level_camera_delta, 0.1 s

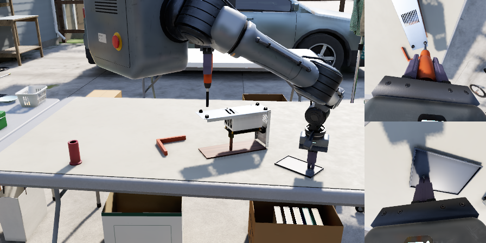R 461 625 1178, 4 99 11, -93 0 38, 2. L 87 289 1282, -1 100 0, -14 0 -99, 35. Base. Camera 642, -1 36 93, 100 2 0

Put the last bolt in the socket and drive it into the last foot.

R499494500500499500498 L502497501500500500490
